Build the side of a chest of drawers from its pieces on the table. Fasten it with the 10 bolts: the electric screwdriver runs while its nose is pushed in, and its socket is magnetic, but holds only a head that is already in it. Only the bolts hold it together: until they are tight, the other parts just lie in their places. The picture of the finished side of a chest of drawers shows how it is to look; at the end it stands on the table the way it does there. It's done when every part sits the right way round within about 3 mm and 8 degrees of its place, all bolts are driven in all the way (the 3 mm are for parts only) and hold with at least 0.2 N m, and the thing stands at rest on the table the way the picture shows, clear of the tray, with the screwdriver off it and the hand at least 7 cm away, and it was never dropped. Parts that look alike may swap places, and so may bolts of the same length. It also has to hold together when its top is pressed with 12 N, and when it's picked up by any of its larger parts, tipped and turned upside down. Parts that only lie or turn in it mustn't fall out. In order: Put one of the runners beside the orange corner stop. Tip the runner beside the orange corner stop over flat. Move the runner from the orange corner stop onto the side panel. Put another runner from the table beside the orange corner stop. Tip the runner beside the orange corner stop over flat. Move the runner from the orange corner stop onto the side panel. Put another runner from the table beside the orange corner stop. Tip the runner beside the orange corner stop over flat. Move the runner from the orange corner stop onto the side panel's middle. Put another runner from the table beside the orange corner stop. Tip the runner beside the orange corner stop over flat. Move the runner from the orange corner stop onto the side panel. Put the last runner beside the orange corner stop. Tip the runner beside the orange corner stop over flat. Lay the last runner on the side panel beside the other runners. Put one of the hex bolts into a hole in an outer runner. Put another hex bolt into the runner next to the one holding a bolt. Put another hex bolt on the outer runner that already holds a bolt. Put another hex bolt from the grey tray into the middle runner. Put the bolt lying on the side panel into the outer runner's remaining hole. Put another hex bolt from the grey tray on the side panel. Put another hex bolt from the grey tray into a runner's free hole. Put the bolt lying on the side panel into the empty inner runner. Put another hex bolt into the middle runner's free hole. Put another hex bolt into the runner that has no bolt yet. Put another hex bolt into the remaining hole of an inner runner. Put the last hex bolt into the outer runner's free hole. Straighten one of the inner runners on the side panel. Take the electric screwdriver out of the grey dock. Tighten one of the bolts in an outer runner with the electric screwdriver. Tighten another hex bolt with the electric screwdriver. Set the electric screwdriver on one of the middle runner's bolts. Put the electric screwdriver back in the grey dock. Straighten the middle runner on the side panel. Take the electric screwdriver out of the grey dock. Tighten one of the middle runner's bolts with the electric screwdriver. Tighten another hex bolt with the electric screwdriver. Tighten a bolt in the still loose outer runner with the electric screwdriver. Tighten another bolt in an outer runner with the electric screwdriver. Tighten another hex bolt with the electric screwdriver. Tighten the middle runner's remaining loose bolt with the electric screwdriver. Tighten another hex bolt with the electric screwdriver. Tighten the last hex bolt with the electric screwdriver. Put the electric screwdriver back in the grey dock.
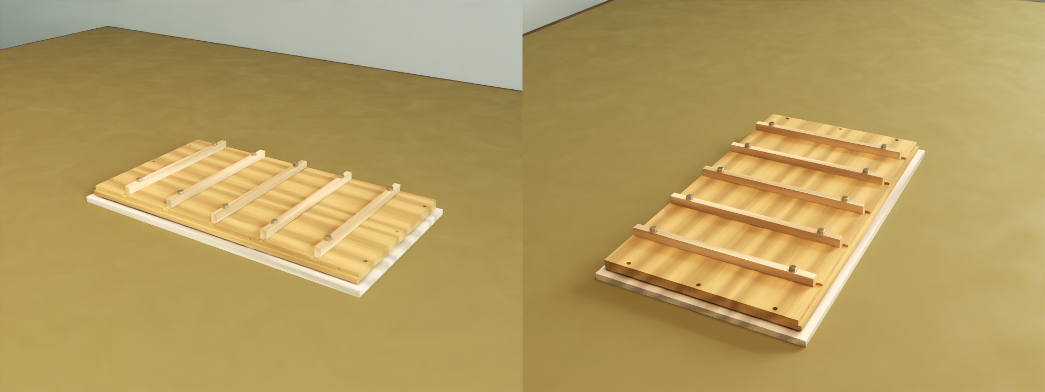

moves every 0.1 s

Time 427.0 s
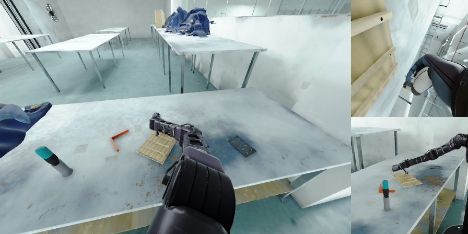C540 R475645420555549568419510558000t515533590i516543592m505536560r492534554l483533549e516599333 E430539

R500502499
R499506499
R499509500
R499510500500500499500
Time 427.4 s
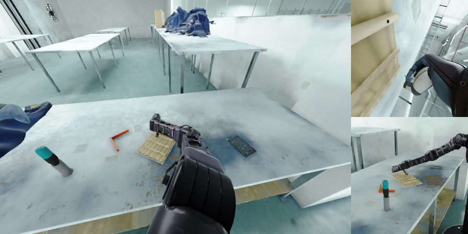C540 R474648420555549568419510558000t515533590i516543592m505536560r492534554l483533549e514600332 E430539

R499511500
R499509499
R499507499
R499504498
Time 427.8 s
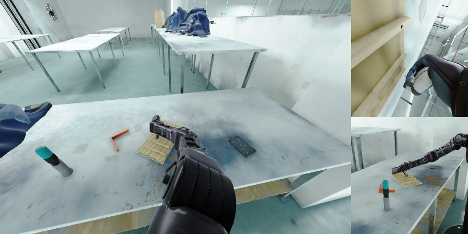C540 R474652420555549568419511558000t515533590i516543592m505536560r492534554l483533549e511602331 E430539

R499502498
R500501499
hold
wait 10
R501499499
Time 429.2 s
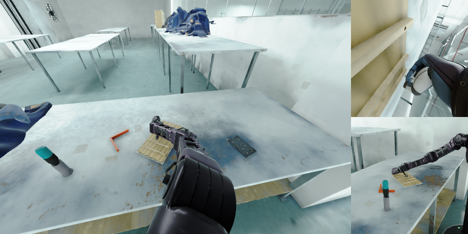C540 R474653420555549568419511558000t515533590i516543592m505536560r492534554l483533549e510602331 E430539

hold
hold
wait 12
R501499499
hold
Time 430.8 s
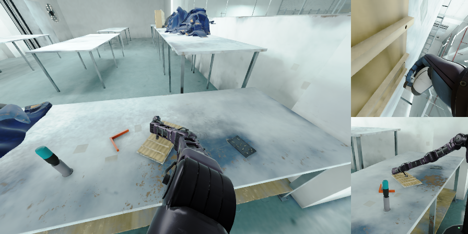C540 R474653420555549568419511558000t515533590i516543592m505536560r492534554l483533549e511602331 E430539

hold
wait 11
R500498498
R500497498
hold
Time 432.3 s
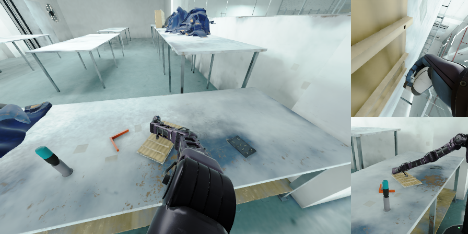C540 R474652420555549568419511558000t515533590i516543592m505536560r492534554l483533549e511602331 E430539

hold
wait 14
R499500499
hold
R500500499
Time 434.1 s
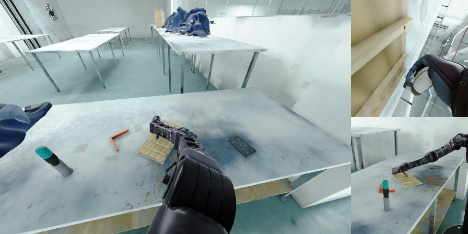C540 R474653420555549568419511558000t515533590i516543592m505536560r492534554l483533549e511602331 E430539

hold
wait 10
R500500498
R500502498
R500503498
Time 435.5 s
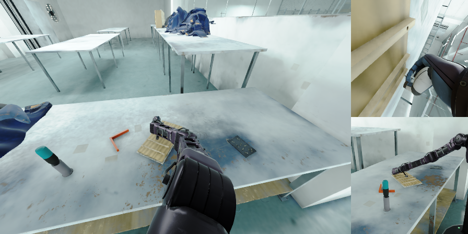C540 R474653420555549568419511558000t515533590i516543592m505536560r492534554l483533549e511602331 E430539

hold
hold
hold
hold
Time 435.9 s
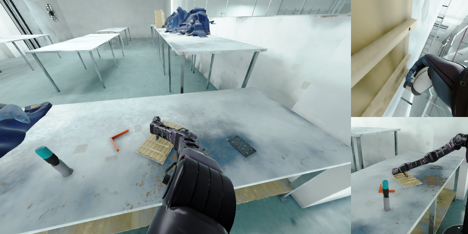C540 R474654420555549568419511558000t515533590i516543592m505536560r492534554l483533549e510603330 E430539

hold
hold
hold
hold
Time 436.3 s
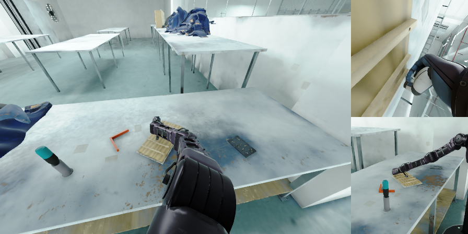C540 R474654420555549568419511558000t515533590i516543592m505536560r492534554l483533549e510603330 E430539

hold
hold
hold
hold
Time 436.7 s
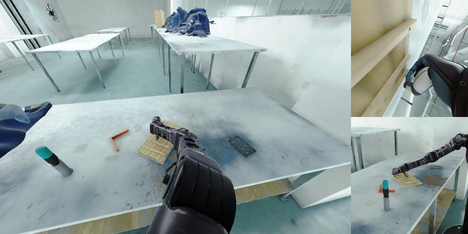C540 R474654420555549568419511558000t515533590i516543592m505536560r492534554l483533549e510603330 E430539

hold
hold
hold
hold
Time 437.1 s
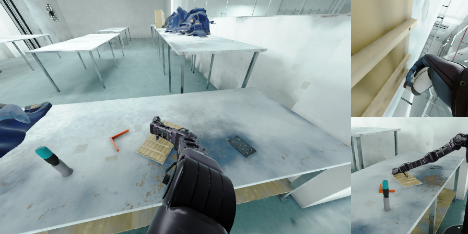C540 R474654420555549568419511558000t515533590i516543591m505536560r492534554l483533549e510603330 E430539

hold
hold
hold
Rt500499500i500502500
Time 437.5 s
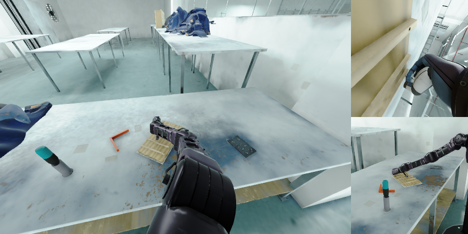C540 R474654420555549568419511558000t515533590i516543591m505536560r492534554l483533549e510603330 E430539

Rt500497500i500504500
Rt500492501i499510500m500500501
Rt500494500r500500501l500500501
Rm500500502
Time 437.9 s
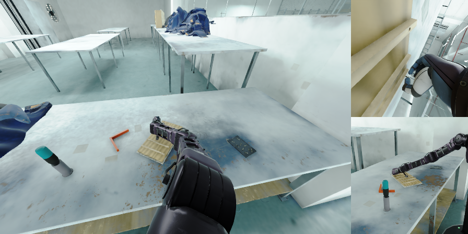C540 R474654420555549568419511558004t515527590i515551591m505536561r492534554l483533549e510603330 E430539

Rt500499500r500500501
hold
hold
R500498499
R499496498
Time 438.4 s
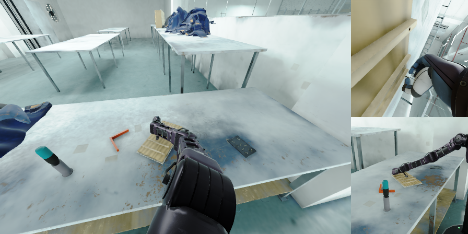C540 R474654420555549568419511558006t515526590i515553591m505536562r492534555l483533550e510603330 E430539

R498495496
R497495494
R496494493
R497491494
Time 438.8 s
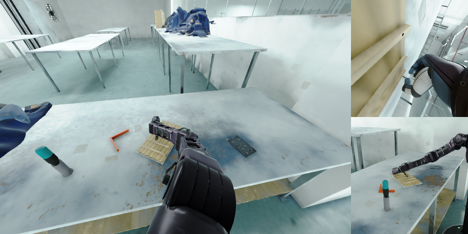C540 R473652418555549568419511558006t515526590i515553591m505536562r492534555l483533550e512602331 E430539

R497487496
R498485497
R499486498
R500490499
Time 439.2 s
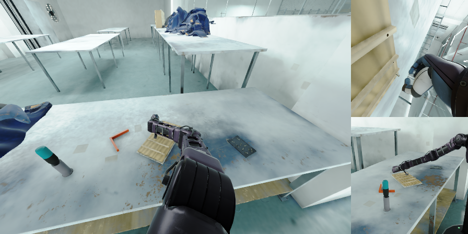C540 R472647417555549568419511558006t515526590i515553591m505536562r492534555l483533550e515600332 E430539

hold
hold
hold
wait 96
B497498495
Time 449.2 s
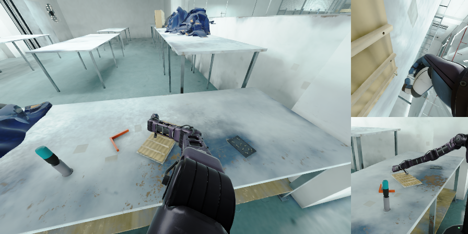C540 R472646417555549568419511558006t515526590i515553591m505536562r492534555l483533550e515600332 E430539

B489493481
B480487463
R504499500500499500500 B473483451
B471482449
